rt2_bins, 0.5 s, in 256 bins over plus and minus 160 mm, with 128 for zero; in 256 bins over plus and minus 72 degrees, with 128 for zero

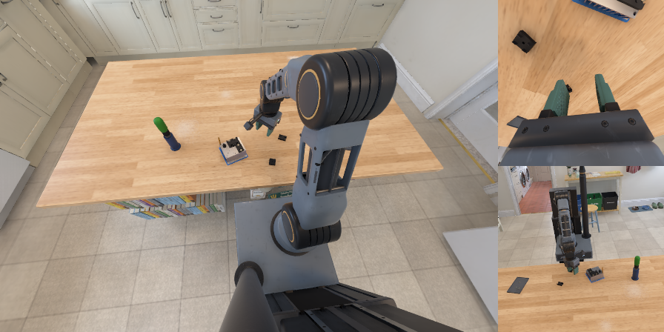R 467 40 101, 3 4 -100, 69 72 5, 45. Base. Camera 4 159 654, 47 -5 -88, -11 -99 0

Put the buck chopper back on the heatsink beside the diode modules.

0 135 64 106 125 130 152 133 128 128 128
